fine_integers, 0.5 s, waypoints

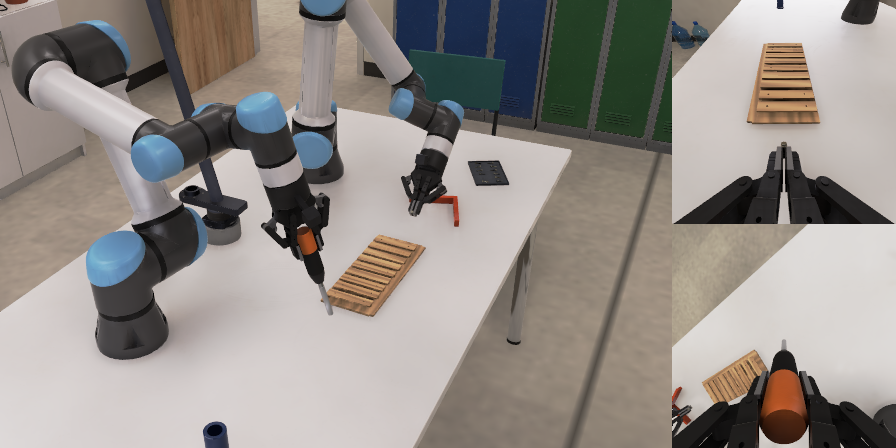R 435 -311 276, 19 14 -97, -54 -81 -23, 33. L 437 251 64, -2 -76 -65, -100 3 1, 2. Camera 1014 -1300 1013, -40 76 -52, 89 45 -2
43486,-31055,27569,-28086,8589,-2146,3328,43709,25128,6402,16824,-17218,7710,190

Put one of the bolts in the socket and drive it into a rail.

43670,-12450,25103,-27456,3917,-1696,1469,43723,25118,6421,16812,-17218,7732,0
